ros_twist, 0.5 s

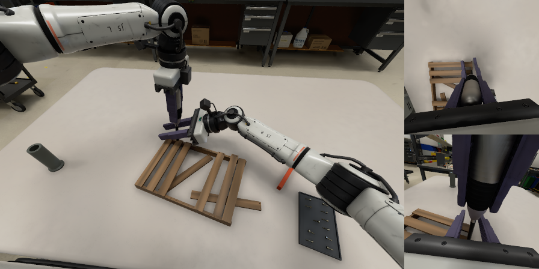R 538 188 72, 5 92 -38, 100 -5 0, 40. L 537 137 162, 0 7 -100, 99 -13 -1, 36. Base. Head 6 48. Camera 148 9 508, 66 7 -74, 11 -99 0

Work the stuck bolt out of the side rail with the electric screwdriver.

right_twist: {linear: {x: -0.005, y: -0.075, z: 0.030}, angular: {x: -0.02, y: 0.01, z: -0.02}}
right_gripper: {position: 0.000}
left_twist: {linear: {x: 0.000, y: 0.000, z: 0.000}, angular: {x: 0.00, y: 0.00, z: 0.00}}
left_gripper: {position: 0.026}
cmd_vel: {linear: {x: 0.000, y: 0.000}, angular: {z: 0.000}}
head: {pan: 0.00, tilt: 0.00}
